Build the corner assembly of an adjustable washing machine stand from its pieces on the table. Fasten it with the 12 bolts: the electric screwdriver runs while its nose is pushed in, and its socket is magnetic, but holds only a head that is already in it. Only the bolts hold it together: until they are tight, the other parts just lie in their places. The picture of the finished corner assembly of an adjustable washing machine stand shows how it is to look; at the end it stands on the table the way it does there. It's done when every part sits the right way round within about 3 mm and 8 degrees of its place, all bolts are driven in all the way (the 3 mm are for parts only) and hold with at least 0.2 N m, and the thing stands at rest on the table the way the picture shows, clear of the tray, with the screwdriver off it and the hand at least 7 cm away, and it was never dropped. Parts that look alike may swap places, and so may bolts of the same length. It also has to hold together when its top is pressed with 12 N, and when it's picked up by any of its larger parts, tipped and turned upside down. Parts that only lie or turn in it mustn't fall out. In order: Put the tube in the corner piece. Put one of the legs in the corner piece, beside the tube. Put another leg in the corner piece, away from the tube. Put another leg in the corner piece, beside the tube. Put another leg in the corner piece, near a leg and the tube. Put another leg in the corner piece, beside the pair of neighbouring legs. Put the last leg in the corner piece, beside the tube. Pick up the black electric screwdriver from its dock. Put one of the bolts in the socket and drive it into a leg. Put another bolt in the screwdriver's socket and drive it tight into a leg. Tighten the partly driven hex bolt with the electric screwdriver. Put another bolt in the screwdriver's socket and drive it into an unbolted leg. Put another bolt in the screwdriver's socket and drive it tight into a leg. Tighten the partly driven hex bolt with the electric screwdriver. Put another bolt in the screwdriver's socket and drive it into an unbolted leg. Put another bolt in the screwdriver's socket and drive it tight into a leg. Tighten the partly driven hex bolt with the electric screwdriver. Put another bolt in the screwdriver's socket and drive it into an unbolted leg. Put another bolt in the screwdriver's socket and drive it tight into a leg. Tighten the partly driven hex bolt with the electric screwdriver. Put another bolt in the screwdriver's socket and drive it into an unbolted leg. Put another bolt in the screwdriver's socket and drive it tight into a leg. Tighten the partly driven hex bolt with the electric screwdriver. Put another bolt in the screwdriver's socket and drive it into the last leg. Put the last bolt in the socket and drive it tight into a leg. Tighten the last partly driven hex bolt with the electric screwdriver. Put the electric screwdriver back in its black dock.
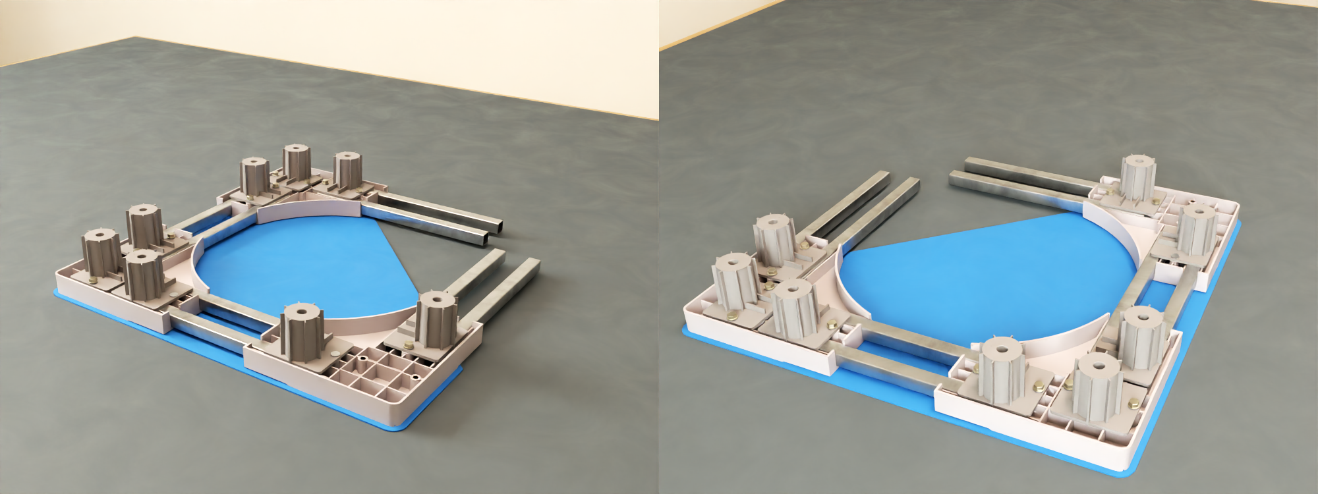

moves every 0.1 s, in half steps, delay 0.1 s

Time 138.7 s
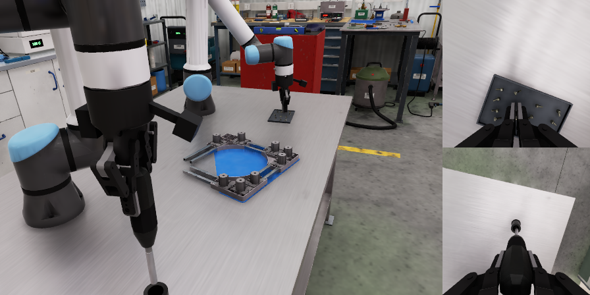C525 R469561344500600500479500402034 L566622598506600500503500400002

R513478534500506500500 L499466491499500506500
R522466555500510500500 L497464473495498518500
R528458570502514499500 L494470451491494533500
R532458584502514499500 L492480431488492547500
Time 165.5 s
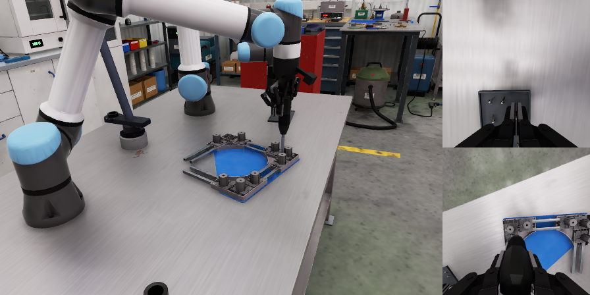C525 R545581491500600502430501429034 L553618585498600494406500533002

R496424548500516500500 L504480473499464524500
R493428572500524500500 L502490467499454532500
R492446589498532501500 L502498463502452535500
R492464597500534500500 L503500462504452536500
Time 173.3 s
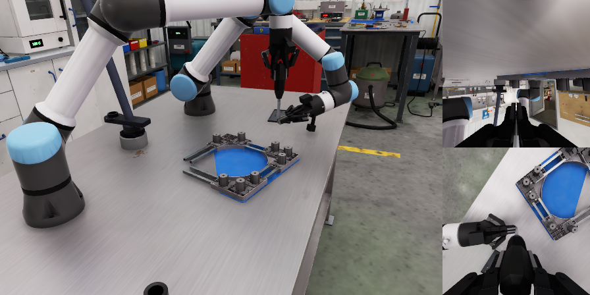C525 R548569537501600501403501476034 L552611537408527473527499404005

hold
hold
R500496500
hold
hold
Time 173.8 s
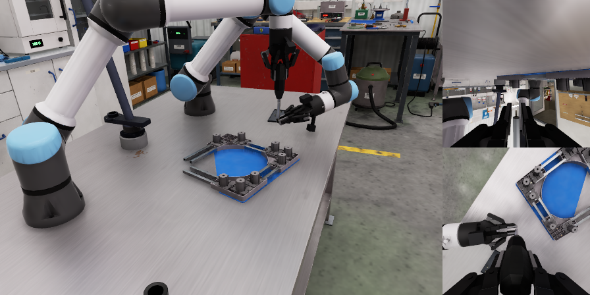C525 R548569537501600501403501476034 L552611537408527473527499404015

hold
hold
hold
hold
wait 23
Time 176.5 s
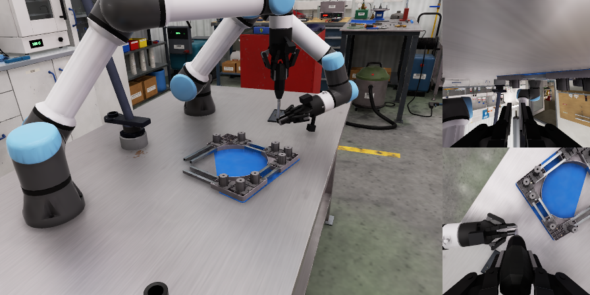C525 R548569537501600501403501476034 L552611537408527473527499404015

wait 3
R499492498 L507498503
R499480496500498500500 L522496507
R501474483500494500500 L535494513495502496500
R503484457500482500500 L537492519488504489500
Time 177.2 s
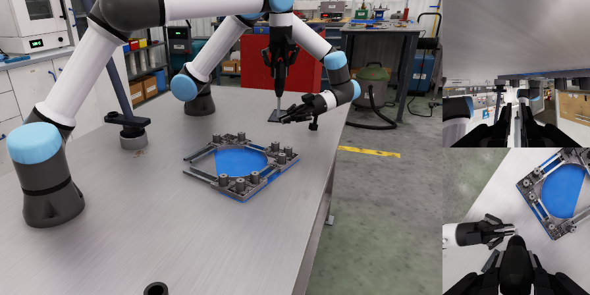C525 R548567536501600501403501475034 L555610539408528473527499404015

R505500432500472500500 L532494527478508478503
R509512417500464500500 L518502531471514467503
R509516412500462500500 L506506534466518460495
R507516406500460500500 L503506537465520458500
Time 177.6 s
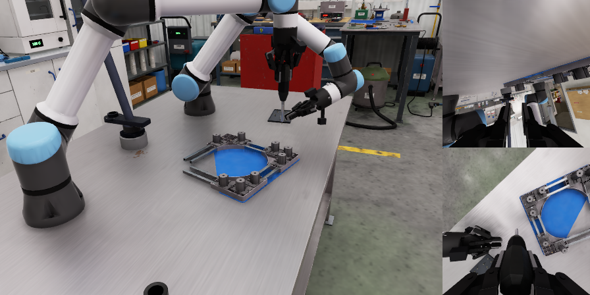C525 R550568518501600502413501451034 L560610546413543475514473405017

R506516412500462500500 L503508537466524460496
R505522425498468501500 L503508537468526459500
R504528442498476501500 L503508537468528459500
R504530466499486498500 L504506536471530459500
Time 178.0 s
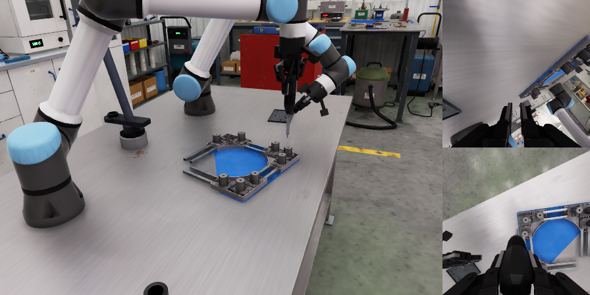C525 R551573503500600502426501432034 L561611553423559476489451413013

R503532483499494498500 L504504536472532458500
R502534492 L506502537475536459500
R501526497 L506504537476536461503
R500512500500500500500 L504506538479538461503
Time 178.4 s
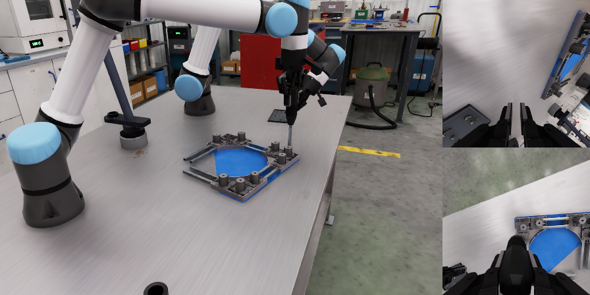C525 R552581499500600502430501429034 L562613562440577480449444435014

L502506539481540460496
L503504537483542461500
L504504536484544462500
L504504536488544464500
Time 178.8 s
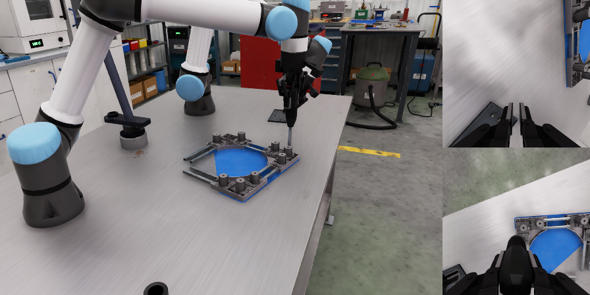C525 R552581499500600502430501429034 L563614569456589484421454460010

L504504536490544463500
L504504536493544464500
L504506536496546464500
L504506536498548465503
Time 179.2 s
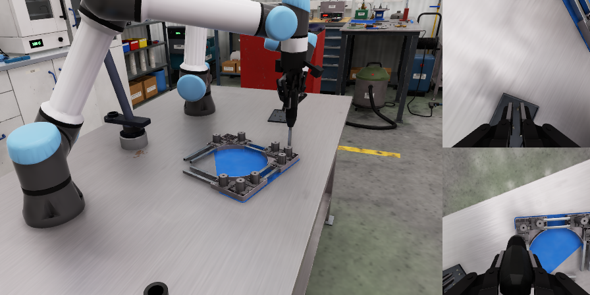C525 R552581499500600502430501429034 L564615578480597489402479498010

L504508536501546468503
L504512531503540472497
L501520523503532479500
L501528512502516489500
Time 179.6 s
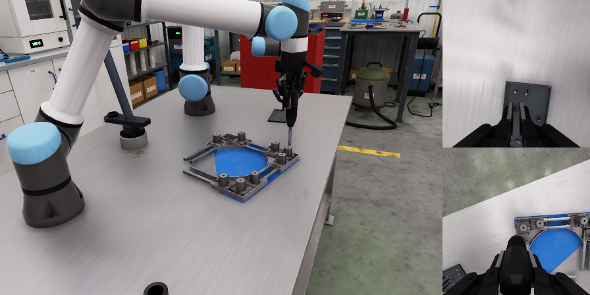C525 R552581499500600502430501429034 L565617585498600494404499528008

L499528503
L500516500502500499500
hold
R500498500
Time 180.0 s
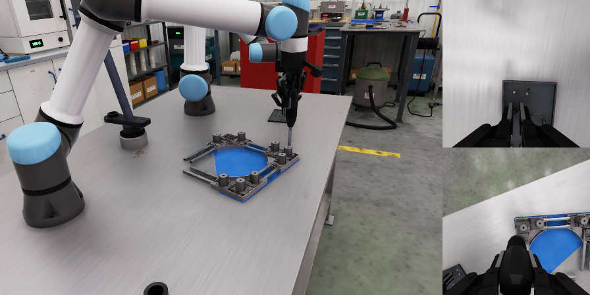C525 R552581499500600502430501429034 L565621586499600495404501530008

hold
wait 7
R497500499
R495502496
R495504496
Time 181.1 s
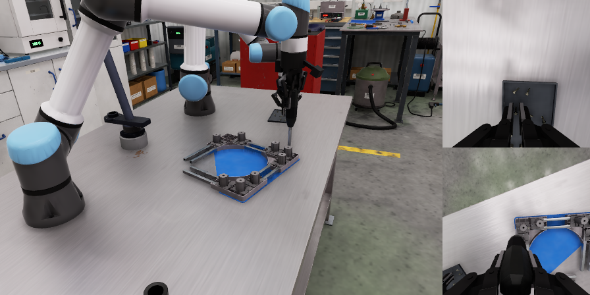C525 R552582499500600502430501429034 L565621585499600495404501529008

R499506498
R500504500
R500502500
R500498500
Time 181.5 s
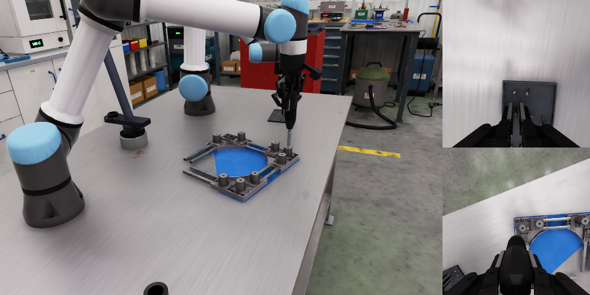C525 R551583499500600502430501429034 L565621585499600495404501529008

hold
hold
hold
hold
hold
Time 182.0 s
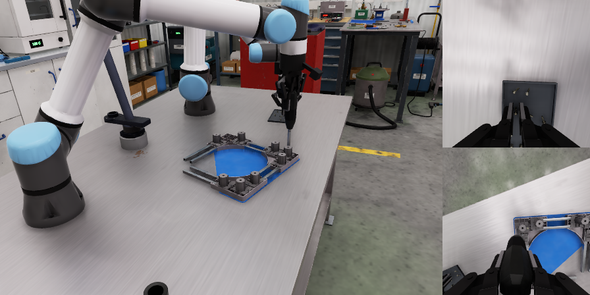C525 R551583499500600502430501429034 L565621585499600495404501529008

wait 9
R499496498
R497496499
hold
hold
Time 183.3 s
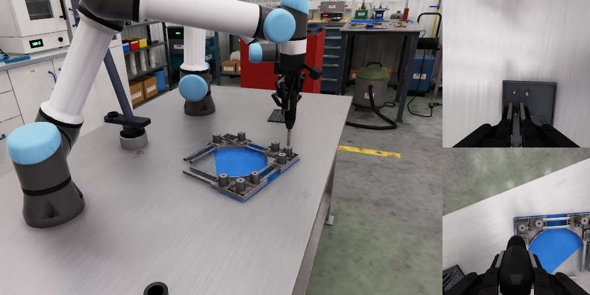C525 R551583499500600502430501429034 L565621585499600495404501529008

hold
R500500500
hold
R500500500
R500500500
R502500499
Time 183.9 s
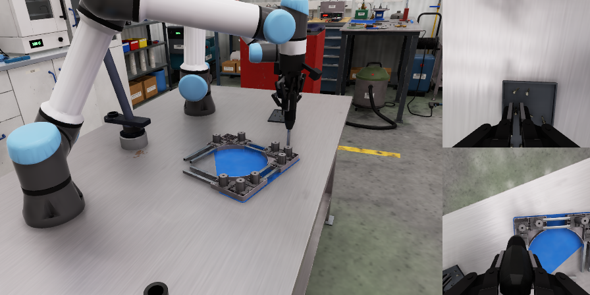C525 R551583499500600502430501429034 L565621585499600495404501529008

hold
R502500499
hold
R502502499
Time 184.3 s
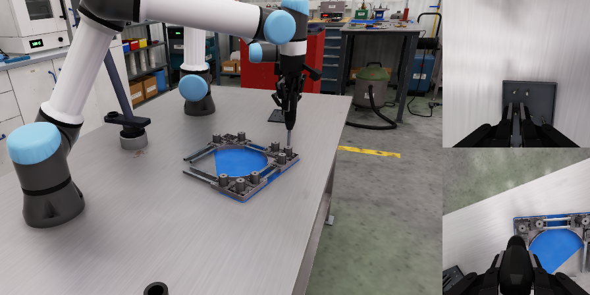C525 R551584499500600502430501429034 L565621585499600495404501529008

hold
R500502500
R498502501
hold
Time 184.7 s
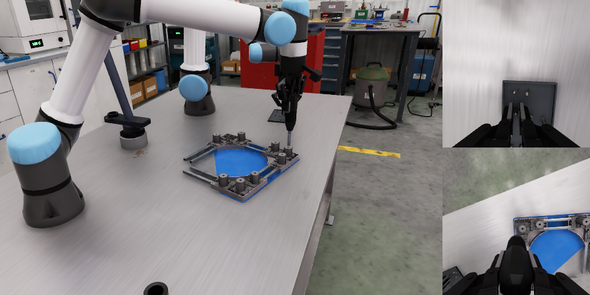C525 R551584498500600502430501429034 L565621585499600495404501529008

R500498500
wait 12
R500500500
R500504500
R500506500
R500508500
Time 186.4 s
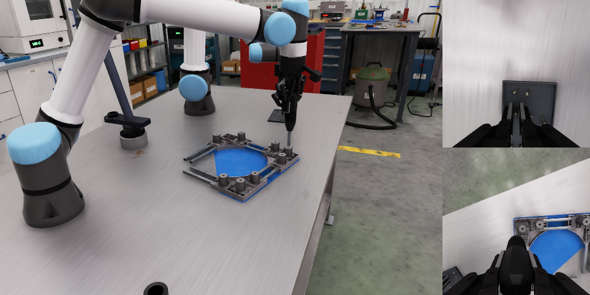C525 R551585498500600501430501429034 L565621585499600495404501529008

R500508500
R500508500
R500508500
hold
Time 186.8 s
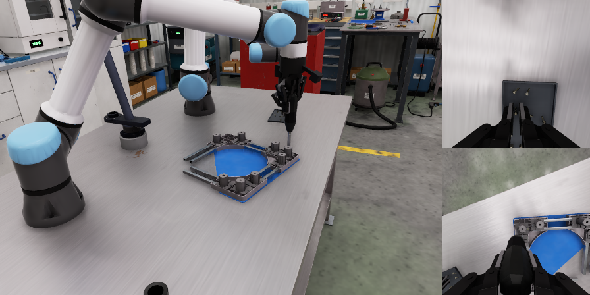C525 R551585498500600501430501429034 L565621585499600495404501529008

hold
R502508499
hold
R500508500
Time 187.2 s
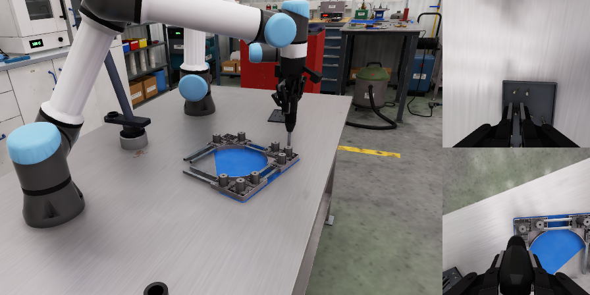C525 R551585498500600501430501429034 L565621585499600495404501529008

hold
hold
R500508500
hold
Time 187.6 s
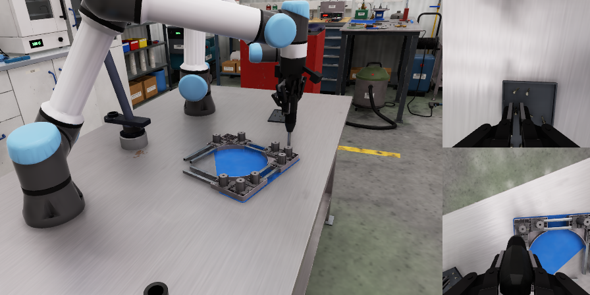C525 R551585498500600501430501429034 L565621585499600495404501529008

hold
hold
hold
hold
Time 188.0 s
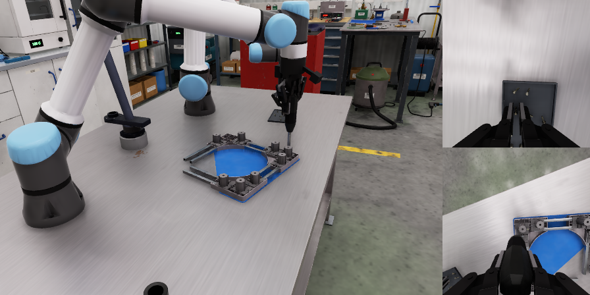C525 R551585498500600501430501429034 L565621585499600495404501529008

hold
hold
hold
R500508500
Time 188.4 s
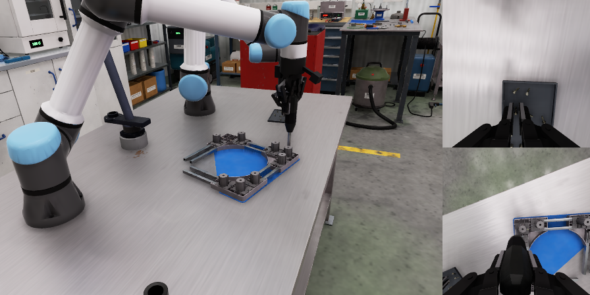C525 R551586498500600501430501429034 L565621585499600495404501529008

hold
hold
hold
hold
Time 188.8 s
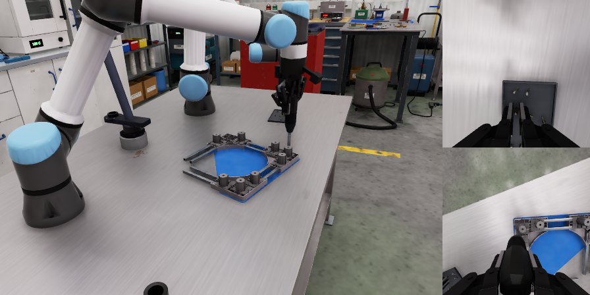C525 R551586498500600501430501429034 L565621585499600495404501529008

hold
hold
R498508501
hold
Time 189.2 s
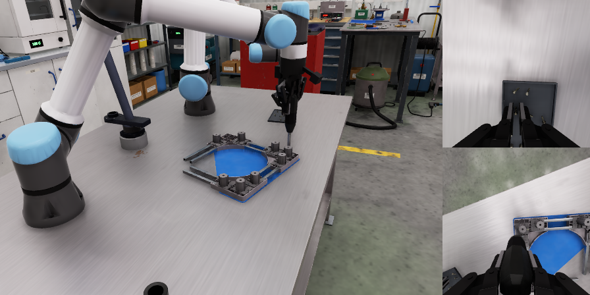C525 R551586498500600501430501429034 L565621585499600495404501529008

hold
hold
hold
hold
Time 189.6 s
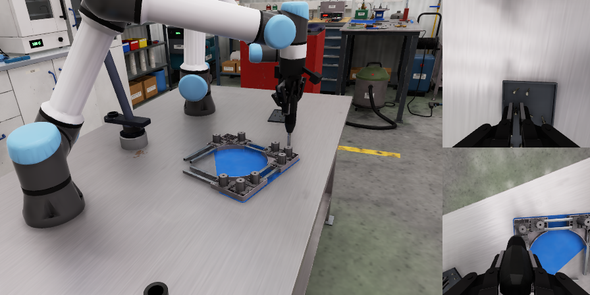C525 R551586499500600501430501429034 L565621585499600495404501529008

hold
hold
hold
R500508500
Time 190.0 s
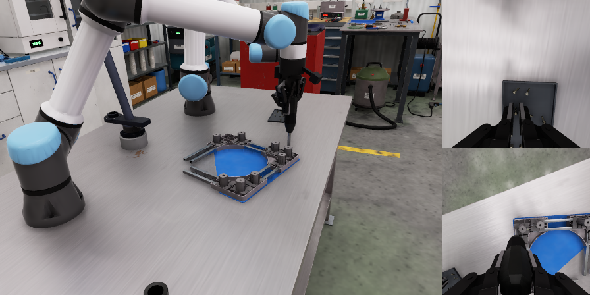C525 R551586499500600501430501429034 L565621585499600495404501529008

hold
hold
hold
hold
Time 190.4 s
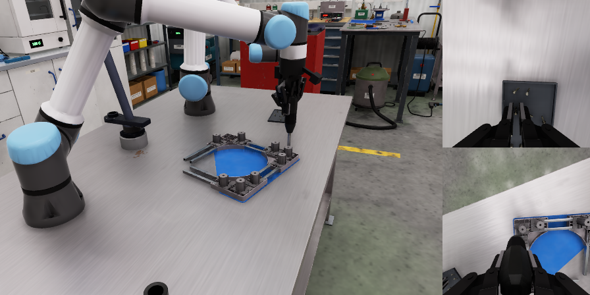C525 R551586498500600501430501429034 L565621585499600495404501529008

hold
hold
R500502500
R500498500
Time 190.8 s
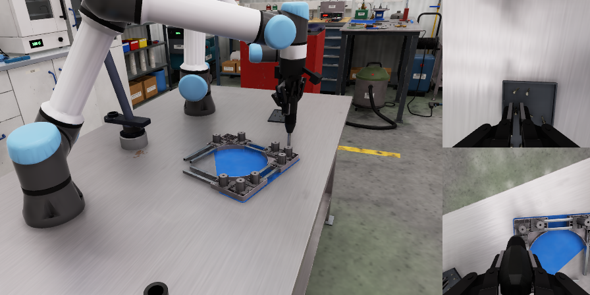C525 R551586498500600501430501429034 L565621585499600495404501529008

hold
R500502500
hold
hold
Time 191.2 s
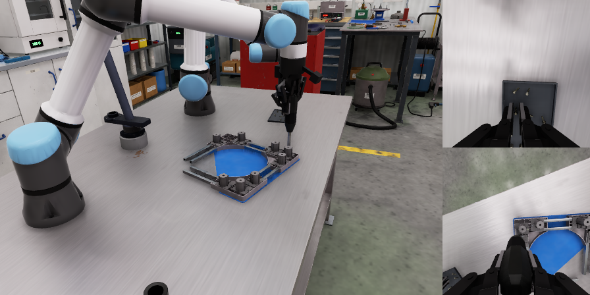C525 R551585498500600501430501429034 L565621585499600495404501529008

hold
hold
hold
hold
